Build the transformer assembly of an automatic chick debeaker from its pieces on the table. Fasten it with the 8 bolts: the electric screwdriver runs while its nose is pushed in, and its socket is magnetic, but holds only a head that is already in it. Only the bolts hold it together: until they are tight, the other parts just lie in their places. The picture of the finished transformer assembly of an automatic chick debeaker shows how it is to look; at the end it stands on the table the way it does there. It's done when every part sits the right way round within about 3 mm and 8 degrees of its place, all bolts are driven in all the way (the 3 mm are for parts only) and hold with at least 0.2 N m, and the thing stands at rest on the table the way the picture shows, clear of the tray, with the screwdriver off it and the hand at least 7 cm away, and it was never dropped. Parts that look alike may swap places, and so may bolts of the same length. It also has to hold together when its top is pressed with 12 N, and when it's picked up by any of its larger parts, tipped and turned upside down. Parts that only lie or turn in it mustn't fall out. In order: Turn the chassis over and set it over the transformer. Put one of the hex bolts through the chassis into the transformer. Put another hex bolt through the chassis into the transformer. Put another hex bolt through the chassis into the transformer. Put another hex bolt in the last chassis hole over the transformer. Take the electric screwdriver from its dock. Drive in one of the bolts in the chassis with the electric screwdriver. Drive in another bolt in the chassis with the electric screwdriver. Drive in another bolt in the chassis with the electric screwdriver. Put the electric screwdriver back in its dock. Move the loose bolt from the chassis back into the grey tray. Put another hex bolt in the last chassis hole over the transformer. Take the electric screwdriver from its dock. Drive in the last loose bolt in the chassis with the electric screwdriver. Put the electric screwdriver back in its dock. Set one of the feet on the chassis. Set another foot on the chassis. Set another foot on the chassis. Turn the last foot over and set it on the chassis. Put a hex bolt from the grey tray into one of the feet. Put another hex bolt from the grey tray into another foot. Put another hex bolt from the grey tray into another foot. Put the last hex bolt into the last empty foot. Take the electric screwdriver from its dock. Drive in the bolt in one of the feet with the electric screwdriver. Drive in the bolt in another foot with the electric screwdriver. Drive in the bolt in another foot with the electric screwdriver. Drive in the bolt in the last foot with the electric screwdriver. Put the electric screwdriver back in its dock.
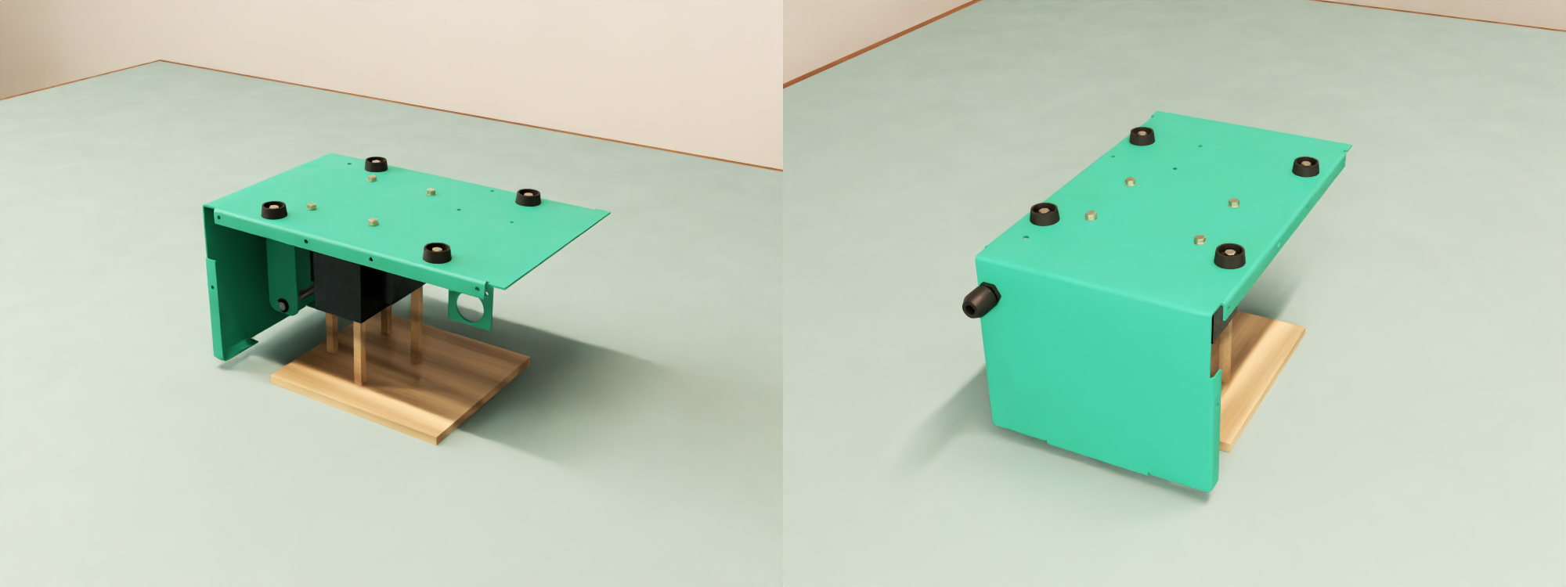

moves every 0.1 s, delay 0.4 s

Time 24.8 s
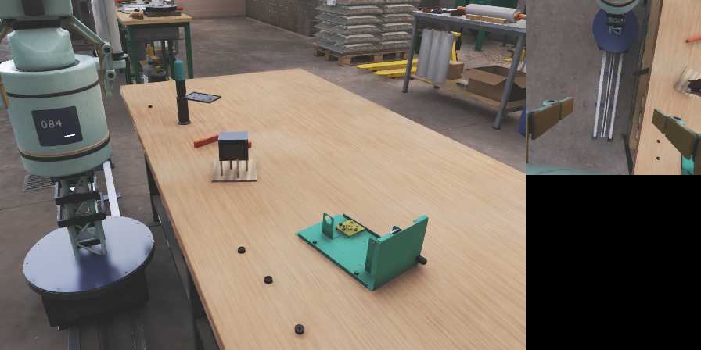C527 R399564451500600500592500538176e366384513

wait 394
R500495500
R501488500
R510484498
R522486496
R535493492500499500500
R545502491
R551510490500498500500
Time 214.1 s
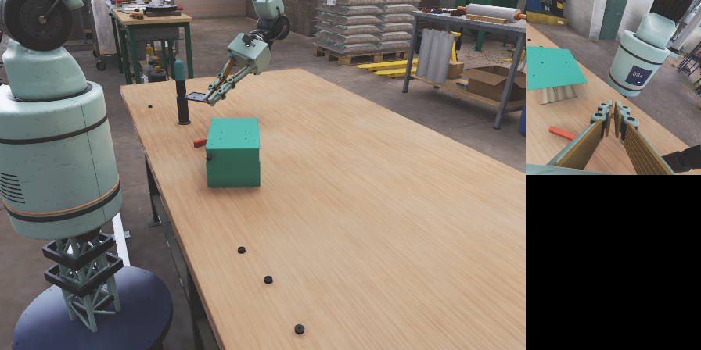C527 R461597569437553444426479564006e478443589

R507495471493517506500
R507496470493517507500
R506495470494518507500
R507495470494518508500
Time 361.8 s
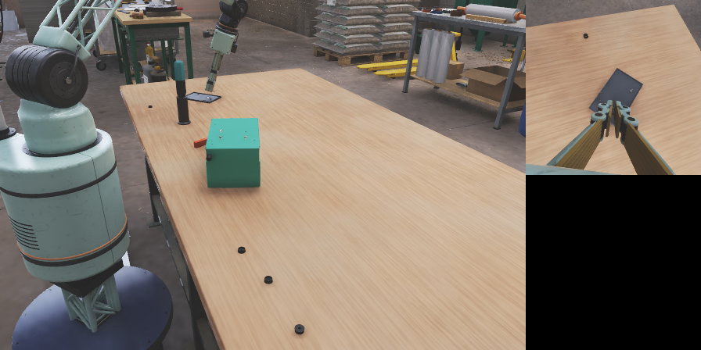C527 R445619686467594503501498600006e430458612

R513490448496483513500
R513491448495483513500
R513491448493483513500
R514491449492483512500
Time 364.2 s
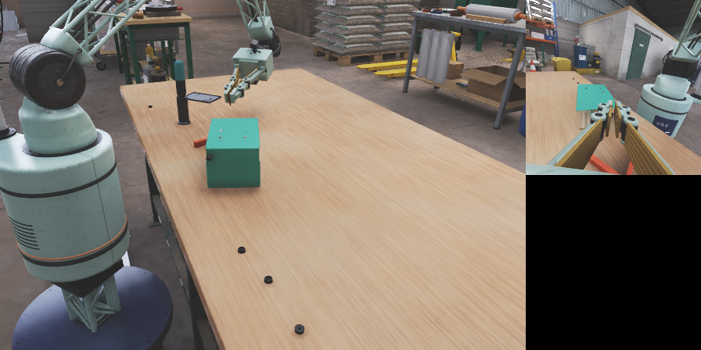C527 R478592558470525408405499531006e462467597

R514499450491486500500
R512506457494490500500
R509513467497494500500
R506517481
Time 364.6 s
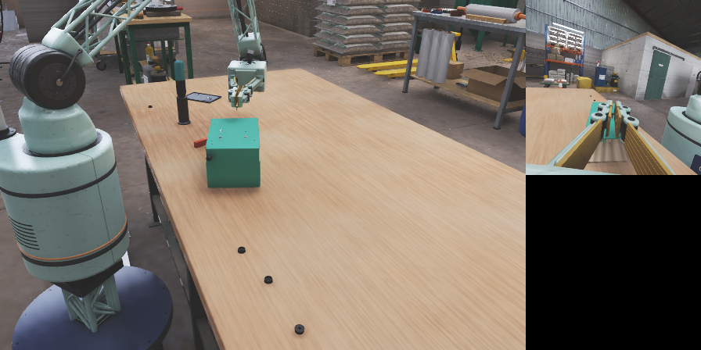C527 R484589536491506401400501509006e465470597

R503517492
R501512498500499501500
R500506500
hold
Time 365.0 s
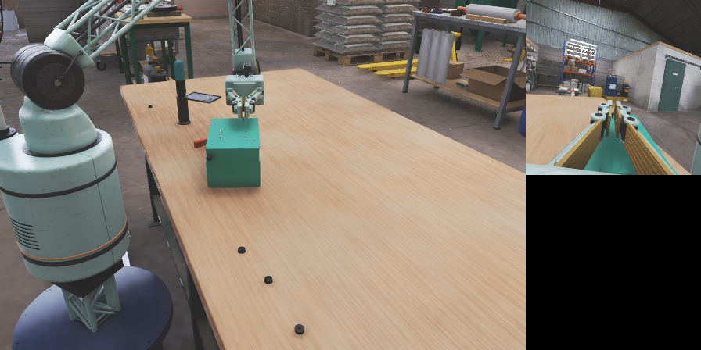C527 R488593519502498400400501498006e474477593

hold
hold
hold
hold
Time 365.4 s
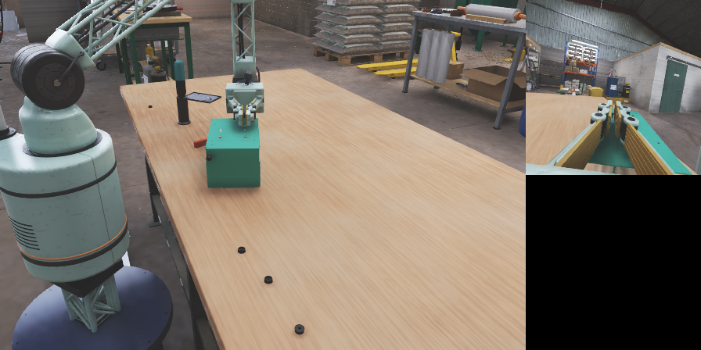C527 R489596519503498400400500497006e475481594

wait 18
R500500500500500499500
R501501500501500498500
R502503500502500498500
R501503500502500499500
R500503500
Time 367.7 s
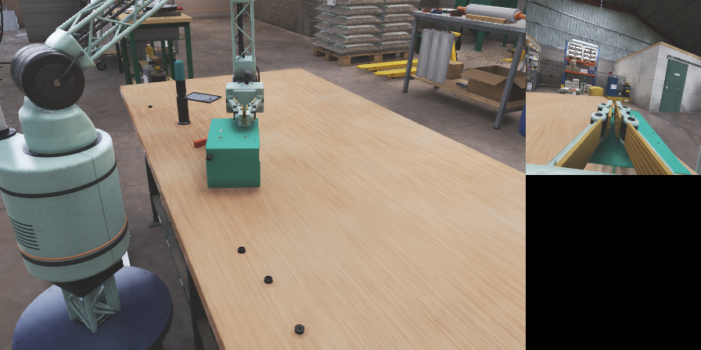C527 R489596519503498400400500497006e475480594

hold
hold
hold
hold
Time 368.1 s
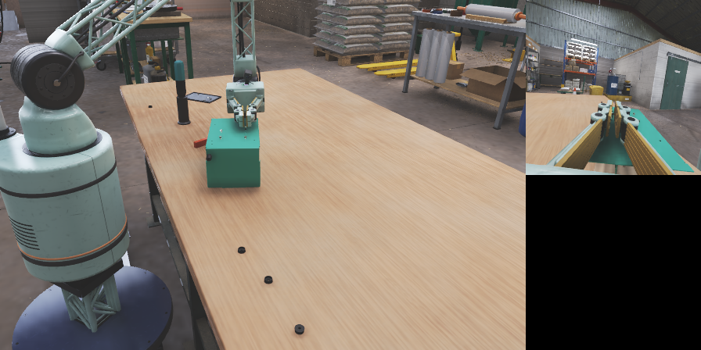C527 R489597519503500400400503497006e475480594

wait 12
R501500500
R501501500501500500500
R501501500
hold
hold
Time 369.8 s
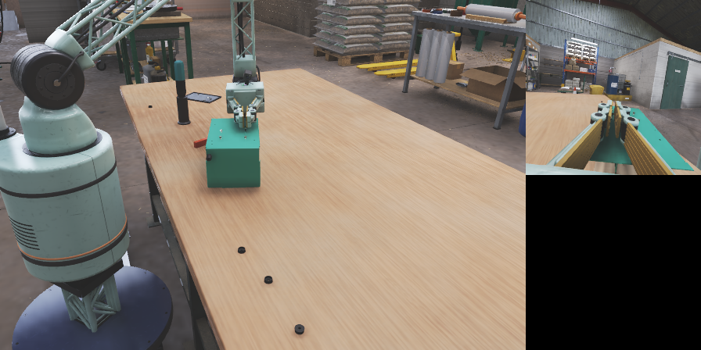C527 R489597519503500400400503497006e475480594

hold
hold
hold
hold
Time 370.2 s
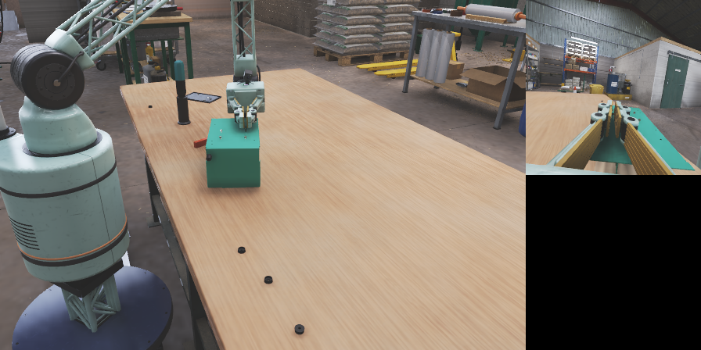C527 R489597519503501400400503497006e475479594

hold
hold
hold
hold
hold
hold
hold
hold
hold
hold
hold
R499500500
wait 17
R500501500
R500502500
R500503500
hold
R500502500
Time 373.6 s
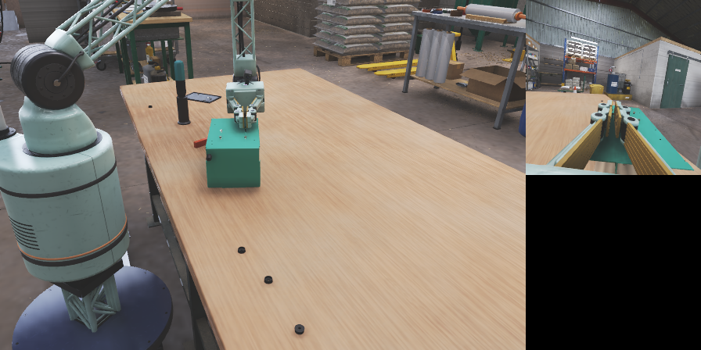C527 R489597519503501400400503497006e475479594

R500502500
R500502500
R500501500
R500501500
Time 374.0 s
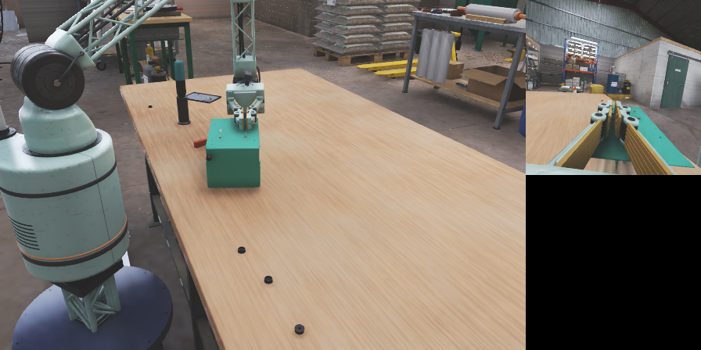C527 R489598519503501400400503497006e475480594

R500501500
R500502500
hold
R500502500
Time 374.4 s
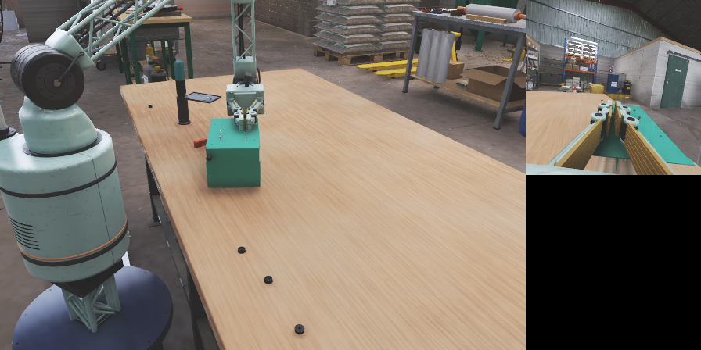C527 R489599519503501400400503497006e476481594

R500500500
hold
hold
hold
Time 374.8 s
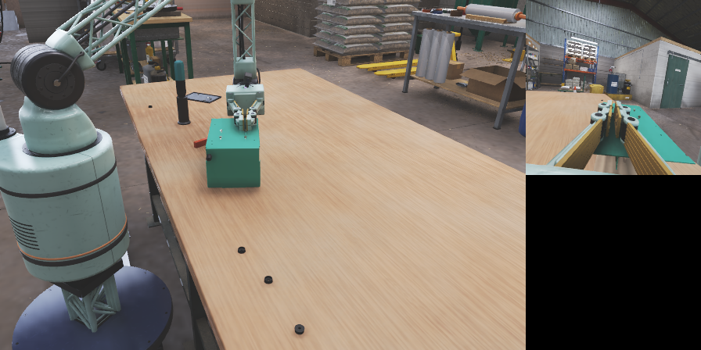C527 R489599519503501400400503497006e476481595

hold
hold
hold
hold
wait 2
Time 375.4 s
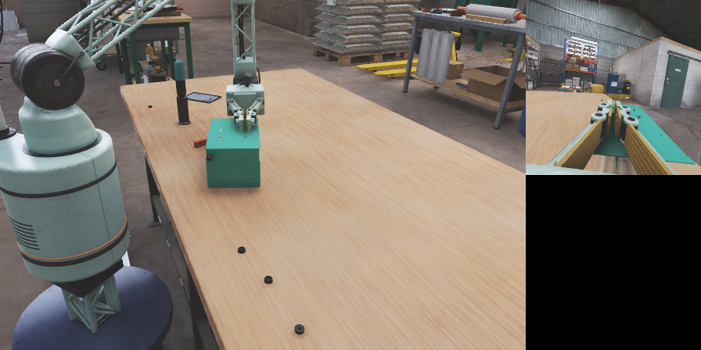C527 R489599519503501400400503497006e476481595

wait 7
R500500500500500500505
hold
hold
hold
hold
R500500500500500500497
hold
R500500500500500500504
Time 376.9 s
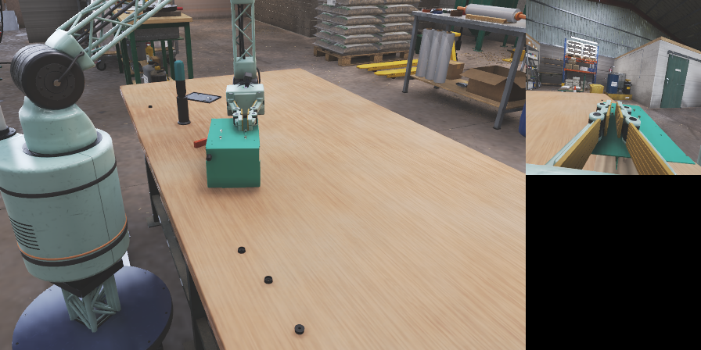C527 R489599519503501400400503497011e476481595

hold
R500500500500500500506
hold
hold
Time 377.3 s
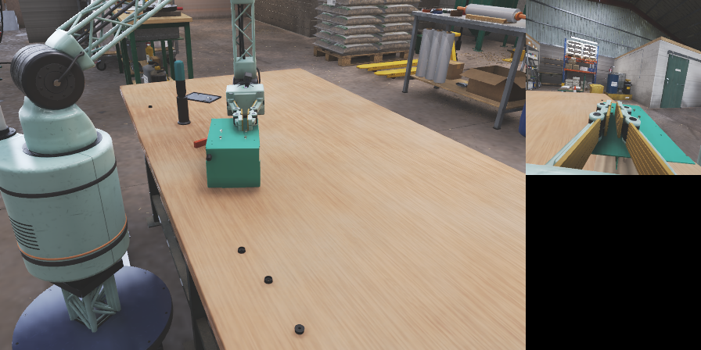C527 R489599519503501400400503497010e476481595

hold
hold
hold
hold
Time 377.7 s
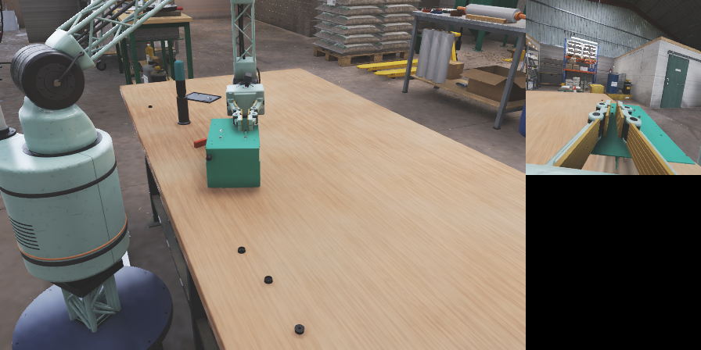C527 R489599519503501400400503497012e476481595

hold
hold
hold
hold
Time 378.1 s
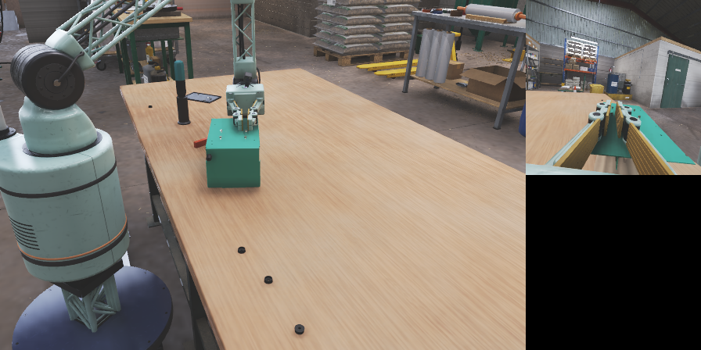C527 R489599519503501400400503497012e476481595

hold
hold
hold
hold
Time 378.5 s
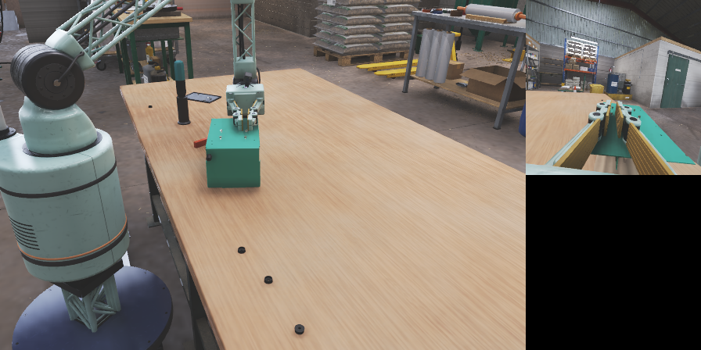C527 R489599519503501400400503497012e476481595

hold
hold
hold
hold
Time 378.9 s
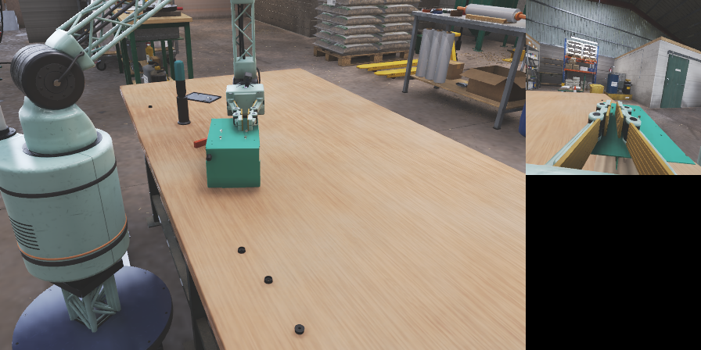C527 R489599519503501400400503497012e476481595

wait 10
R500500500500500500497
R500500500500500500506
hold
hold
R500500500500500500505
hold
hold
hold
hold
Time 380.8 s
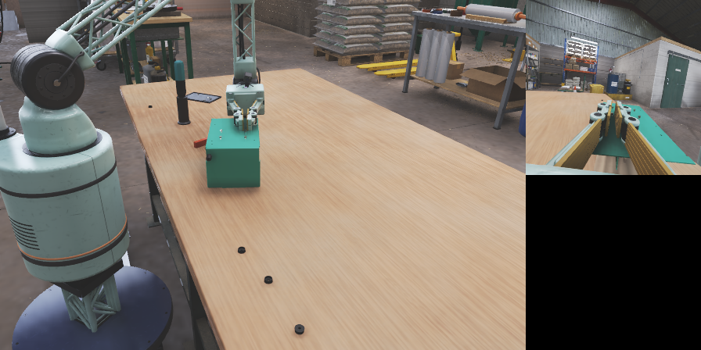C527 R489599519503501400400503497006e476481595

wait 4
R500500500500500500514
hold
hold
hold
R500500500500500500487
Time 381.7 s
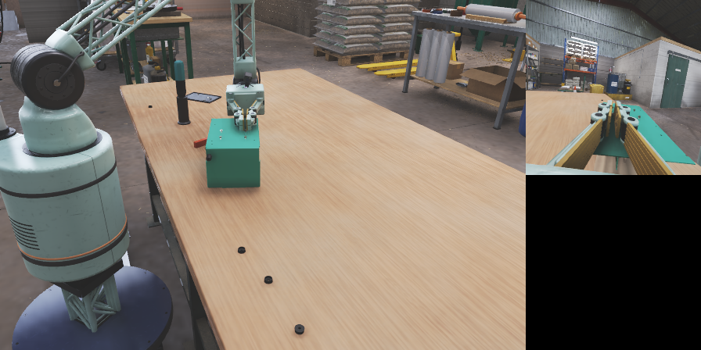C527 R489599519503501400400503497005e476481595

hold
R500500500500500500492
hold
hold
hold
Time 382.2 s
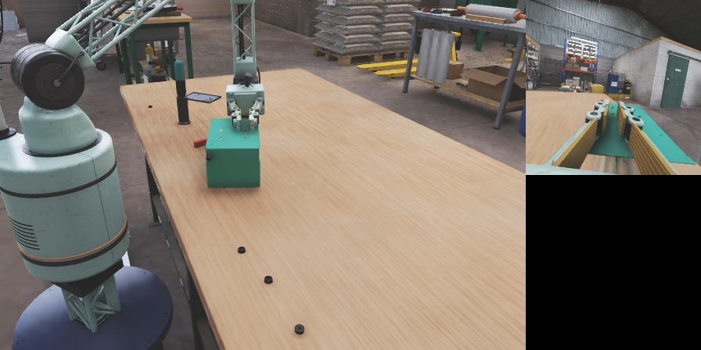C527 R489599519503501400400503497020e476481595

hold
hold
hold
hold
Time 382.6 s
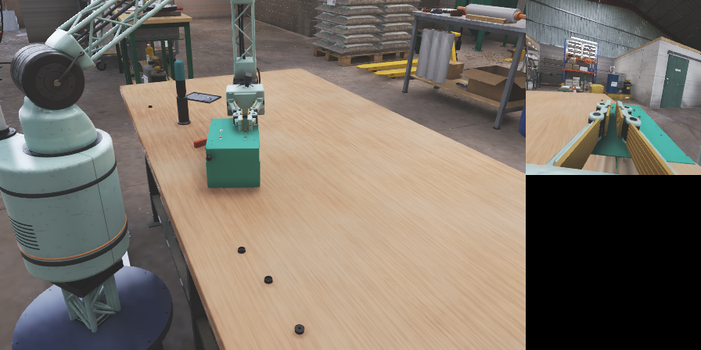C527 R489599519503501400400503497012e476481595

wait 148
R500496500
R499488501
R496480506501500500500
R491474513504501500500
R485472522508502500500
R480474529513504500500
R477477534517505500500
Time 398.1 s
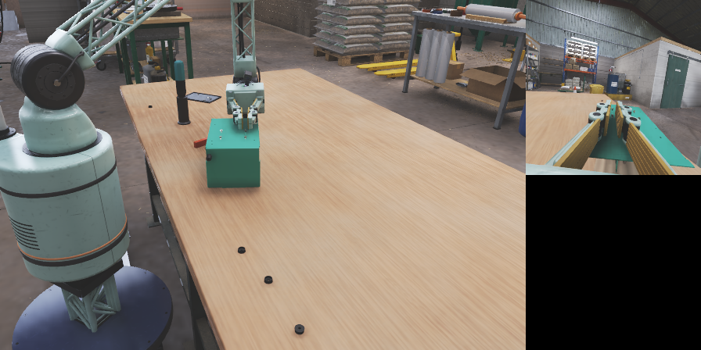C527 R489596519503501400400503497012e473477594

R476480535519506500500
R476483535519507500500
R476485536519507500504
R476486536520507499500
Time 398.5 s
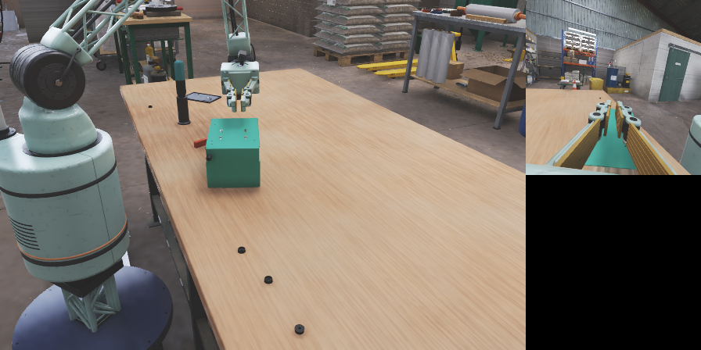C527 R483587527502512401400503499012e461462591

R475486536520507499510
R476487536520507499500
R476487537520507499507
R476486537520507498500
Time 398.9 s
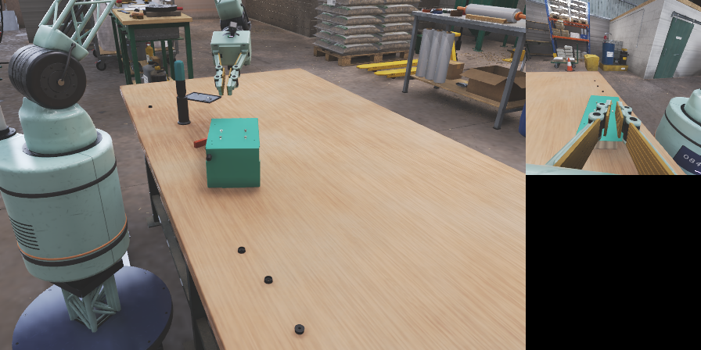C527 R473579542495538408400502506012e441441582

R476486537520507498506
R476487536520507498500
R476487536520507498506
R476487537520507497500
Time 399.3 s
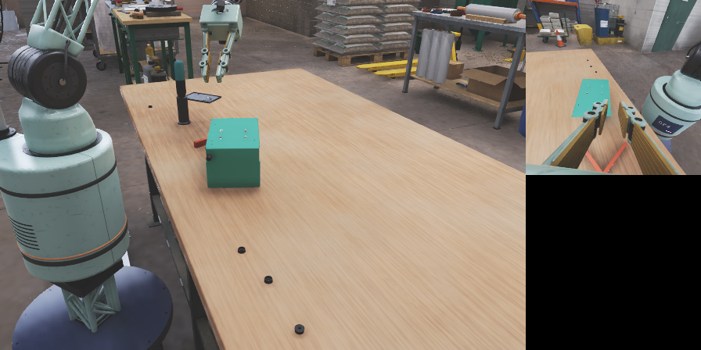C527 R462573559491565424401502514029e420423567

R476486537521506497506
R476487537521506497500
R476487537521506496506
R476487538520507496500
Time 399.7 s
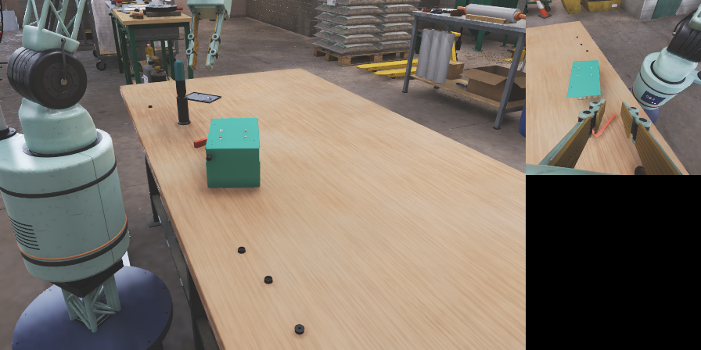C527 R452567574489583445403502522041e406413554

R475488537520506496505
R475491539520506496500
R474493540520505495500
R477499536516504497500
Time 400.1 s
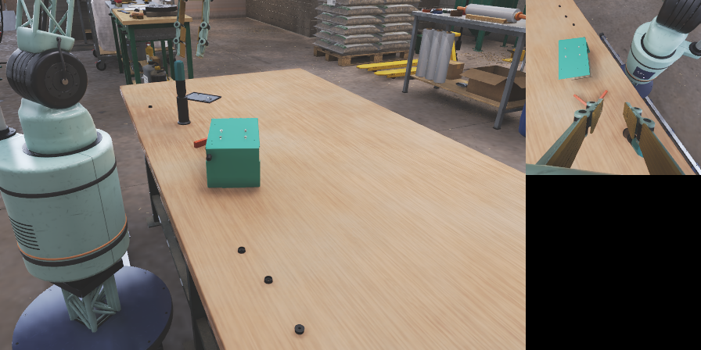C527 R442562589493595469404502529053e392407539

R481507529511503499500
R489515520
R494516509503501501500
R499512502
